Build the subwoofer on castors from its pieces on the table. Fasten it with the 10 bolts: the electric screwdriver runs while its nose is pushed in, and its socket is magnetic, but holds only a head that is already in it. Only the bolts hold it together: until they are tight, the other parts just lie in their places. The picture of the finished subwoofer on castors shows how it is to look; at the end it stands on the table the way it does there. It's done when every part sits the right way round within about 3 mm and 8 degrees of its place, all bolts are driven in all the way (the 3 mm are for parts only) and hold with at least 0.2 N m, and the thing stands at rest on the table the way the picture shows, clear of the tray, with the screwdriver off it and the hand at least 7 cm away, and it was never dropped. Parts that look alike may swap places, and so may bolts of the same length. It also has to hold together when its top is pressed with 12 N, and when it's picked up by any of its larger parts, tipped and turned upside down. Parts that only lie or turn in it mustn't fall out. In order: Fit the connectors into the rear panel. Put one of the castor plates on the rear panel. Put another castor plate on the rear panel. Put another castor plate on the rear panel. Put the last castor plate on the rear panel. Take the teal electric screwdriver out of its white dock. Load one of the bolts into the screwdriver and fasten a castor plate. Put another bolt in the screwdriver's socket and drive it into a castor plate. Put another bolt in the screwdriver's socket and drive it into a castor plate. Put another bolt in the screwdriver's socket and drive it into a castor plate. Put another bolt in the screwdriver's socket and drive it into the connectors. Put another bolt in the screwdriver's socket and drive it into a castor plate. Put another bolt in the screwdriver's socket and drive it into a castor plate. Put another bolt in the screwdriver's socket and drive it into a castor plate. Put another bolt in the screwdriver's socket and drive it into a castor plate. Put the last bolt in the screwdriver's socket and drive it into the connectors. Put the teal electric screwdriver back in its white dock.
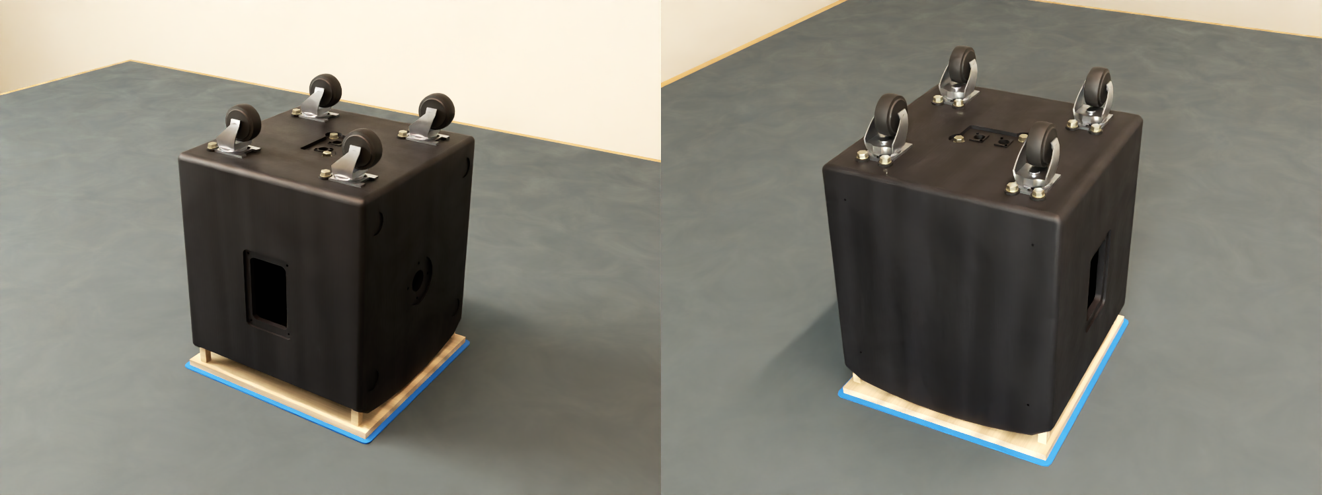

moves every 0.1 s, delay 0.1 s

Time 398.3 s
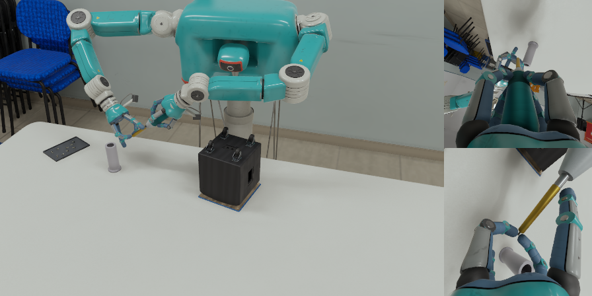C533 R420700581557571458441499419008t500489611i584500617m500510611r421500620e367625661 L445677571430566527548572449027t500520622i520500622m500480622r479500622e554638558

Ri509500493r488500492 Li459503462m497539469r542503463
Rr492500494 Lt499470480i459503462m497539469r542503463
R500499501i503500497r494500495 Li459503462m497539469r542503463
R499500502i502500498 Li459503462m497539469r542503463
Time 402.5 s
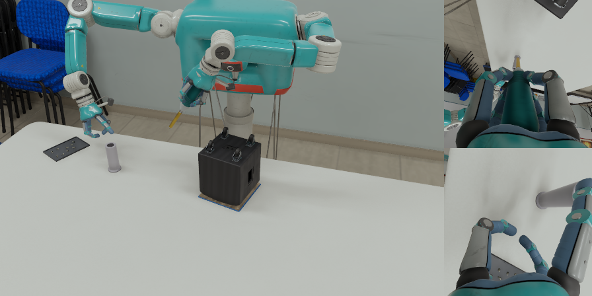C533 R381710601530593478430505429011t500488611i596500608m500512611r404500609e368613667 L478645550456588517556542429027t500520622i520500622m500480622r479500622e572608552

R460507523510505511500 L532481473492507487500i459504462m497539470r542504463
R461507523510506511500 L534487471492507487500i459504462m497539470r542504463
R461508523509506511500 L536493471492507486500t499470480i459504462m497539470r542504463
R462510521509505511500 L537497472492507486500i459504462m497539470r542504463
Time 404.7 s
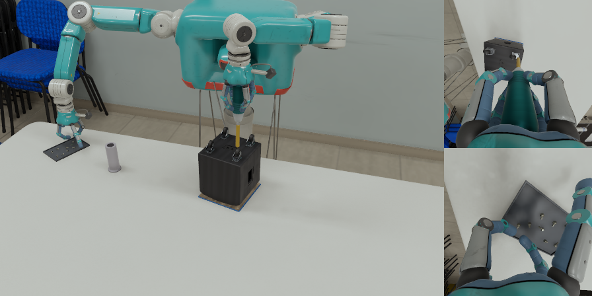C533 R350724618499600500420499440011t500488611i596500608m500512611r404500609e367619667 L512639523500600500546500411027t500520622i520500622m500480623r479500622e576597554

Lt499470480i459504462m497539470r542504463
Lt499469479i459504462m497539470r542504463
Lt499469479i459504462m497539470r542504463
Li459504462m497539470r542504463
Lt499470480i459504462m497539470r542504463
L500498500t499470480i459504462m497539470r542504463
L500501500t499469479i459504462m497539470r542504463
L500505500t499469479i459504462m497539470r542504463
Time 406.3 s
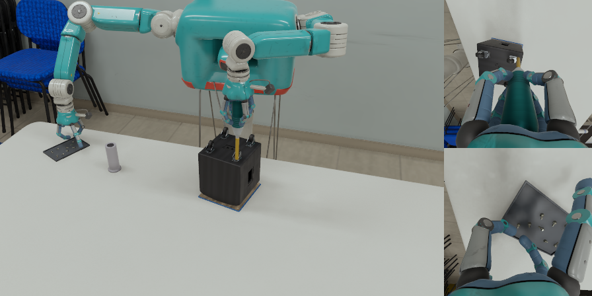C533 R350724618499600500420499440011t500488611i596500608m500512611r404500609e367619667 L511650522500600500546500411027t500520622i520500622m500480623r479500622e576602553

Lt499469479i459504462m497539470r542504463
Lt499469479i459504462m497539470r542504463
Lt499469479i459504462m497539470r542504463
Lt499470480i459504462m497539470r542504463
Lt499470480i459504462m497539470r542504463
Lt499469479i459504462m497539470r542504463
Lt499469479i459504462m497539470r542504463
Li459504462m497539470r542504463
Lt499470480i459504462m497539470r542504463
Lt499470480i459504462m497539470r542504463
Lt499469479i459504462m497539470r542504463
Lt499469479i459504462m497539470r542504463
Lt499469479i459504462m497539470r542504463
Lt499470480i459504462m497539470r542504463
Lt499470480i459504462m497539470r542504463
Lt499469479i459504462m497539470r542504463
Lt499469479i459504462m497539470r542504463
L501498501t499469479i459504462m497539470r542504463
L501500501t499470480i459504462m497539470r542504463
L501502501t499470480i459504462m497539470r542504463
L500502501t499469479i459504462m497539470r542504463
L500497501t499469479i459504462m497538470r541504463
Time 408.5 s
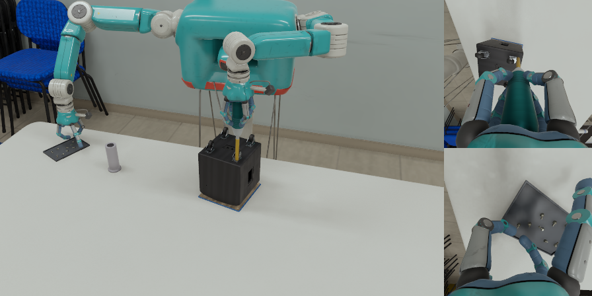C533 R350723618499600500420499440011t500488611i596500608m500512611r404500609e367619667 L511650522500600500546500411027t500520622i519500622m500480622r479500622e577603553

Lt499470480i459504462m497539470r541504464
Li459504462m497539470r542504463
Li459504462m497539470r542504463
Lt499469479i459504462m497538470r542504463
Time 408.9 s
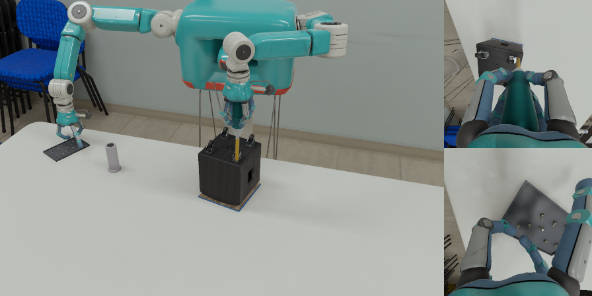C533 R350724618499600500420499440011t500488611i596500608m500512611r404500609e367619667 L511650522500600500546500411027t500520622i519500622m500480623r479500622e576603553

Lt499469479i459504462m497538470r542504463
Li459504462m497539470r542504463
Li459504462m497539470r541504463
Li459504462m497539470r541504463
L501498501t499470480i459504462m497539470r542504463
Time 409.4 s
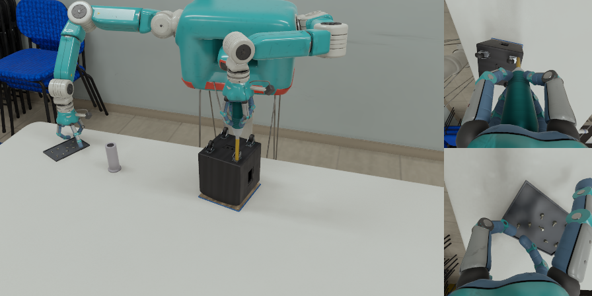C533 R350724618499600500420499440011t500488611i596500608m500512611r404500609e367619667 L511650522500600500546500411027t500520622i519500622m500480623r479500622e576603553

L502499501t499470480i459504462m497539470r542504463
L502500501i459504462m497538470r541504463
L502502501t499469479i459504462m497538470r541504464
L500498501t499469479i459504462m497538470r541504464
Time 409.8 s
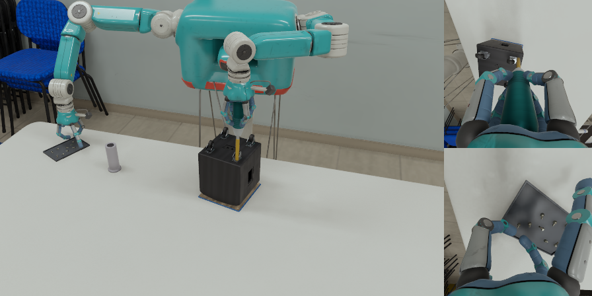C533 R350723618499600500420499440011t500488611i596500608m500512611r404500609e367619667 L512651522500600500546500411027t500520622i519500622m500480622r479500622e577603553

L500497500i459504462m497538470r541504464
Li459504462m497538470r541504463
Lt499470480i459504463m497538471r541504464
Lt499470480i459504462m497538471r541504464
Lt499469479i459504462m497538470r541504463
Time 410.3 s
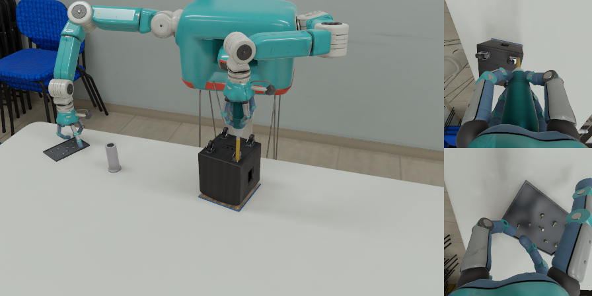C533 R350724618499600500420499440011t500488611i596500608m500512611r404500609e367619667 L512650522500600500546500411027t500520622i520500622m500480622r479500622e577603553

L500498501t499469479i459504462m497538471r541504464
Li459504462m497538470r541504464
Lt499470480i459504463m497538471r541504464
Lt499470480i459504463m497538471r541504464
Lt499469479i459504462m497538470r541504463
Lt499469479i459504462m497538470r541504463
Lt499470479i459504462m497538470r541504464
Li459504462m497538470r541504464
Lt499470479i459504462m497538470r541504464
Lt499470480i459504463m497538471r541504464
Lt499470480i459504463m497538471r541504464
Lt499470480i459504463m497538471r541504464
Li459504463m497538471r541504464
Li459504463m497538471r541504464
Li459504463m497538471r541504464
Li459504463m497538471r541504464
L499498501i459504463m497538471r541504464
L498498501i459504463m497538471r541504464
L498498501t499470480i459504463m497538471r541504464
L500498502t499470480i459504463m497538471r542504464
L502497502t499470480i459504463m497538471r542504464
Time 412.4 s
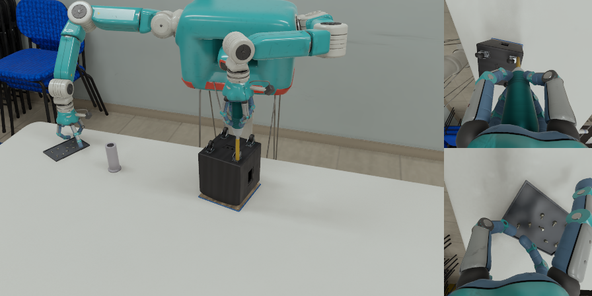C533 R350724618499600500420499440011t500488611i596500608m500512611r404500609e367619667 L511650522500600500546500411027t500520622i519500622m500480622r479500622e576603553

L503498502t499470480i459504463m497538471r541504464
L503498501i459504462m497538470r541504464
L502498500i459504462m497538470r541504464
L501498499i459504462m497538470r541504464
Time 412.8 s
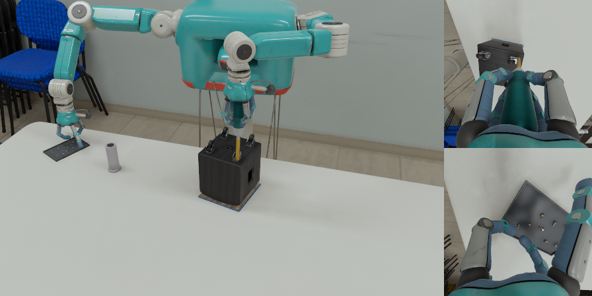C533 R350724618499600500420499440011t500488611i596500608m500512611r404500609e367619667 L512650522500600500546500411027t500520622i520500622m500480622r479500622e578603553

L499498498t499470479i459504462m497538470r541504464
L498498499t499469479i459504462m497538470r541504464
L498498501t499469479i459504462m497538471r541504464
Lt499470480i459504463m497538471r541504464
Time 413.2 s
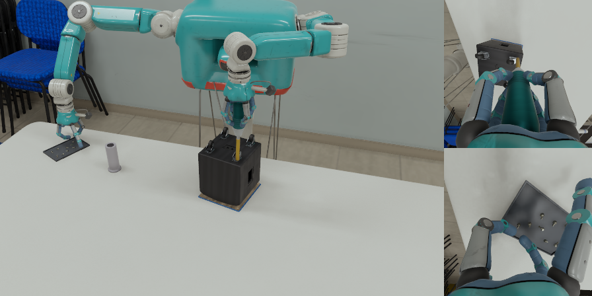C533 R350724618499600500420499440011t500488611i596500608m500512611r404500609e367619667 L512650522500600500546500411027t500520622i519500622m500480622r479500622e577603553

Lt499470480i459504463m497538471r541504464
L501498502t499470480i459504463m497538471r541504464
Li459504463m497538471r541504464
Li459504463m497538471r541504464
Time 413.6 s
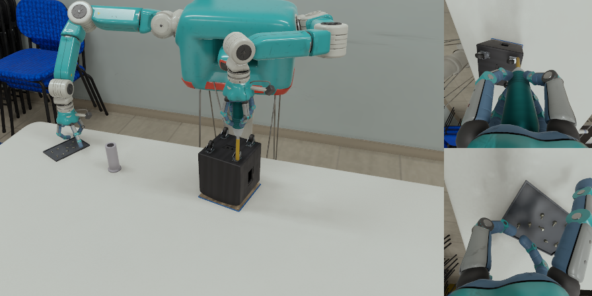C533 R350724618499600500420499440011t500488611i596500608m500512611r404500609e367619667 L512650522500600500546500411027t500520622i519500622m500480622r479500622e577603553

Li459504463m497538471r541504464
Li459504463m497538471r541504464
Li459504463m497538471r541504464
Li459504463m497538471r541504464
Li459504463m497538471r541504464
Li459504463m497538471r541504464
Li459504463m497538471r541504464
Lt499470479i459504462m497538471r541504464
Lt499470479i459504462m497538471r541504464
Li459504462m497538470r541504464
Lt499470480i460504463m497538471r541504465
Lt499470480i460504463m497538471r541504465
Lt499470480i460504463m497538471r541504464
Lt499470480i460504463m497538471r542504464
Li460504463m497538471r541504464
Li459504463m497538471r541504464
Li459504463m497538471r541504464
Li460504463m497538471r541504464
Li460504463m497538471r541504464
L499497501i460504463m497538471r541504464
L498498501i460504463m497538471r541504464
L498498501i460504463m497538471r541504464
Lt499470480i460504463m497538471r541504464
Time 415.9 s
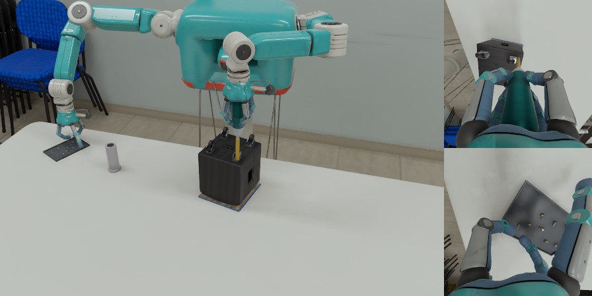C533 R350724618499600500420499440011t500488611i596500608m500512611r404500609e367619667 L511650522500600500546500411027t500520622i519500622m500480622r479500622e576603553

L500498500t499470480i460504463m497538471r541504464
L502498499t499470480i460504463m497538471r541504464
L503498499t499470480i460504463m497538471r541504464
L503498500t499470479i460504463m497538471r541504464
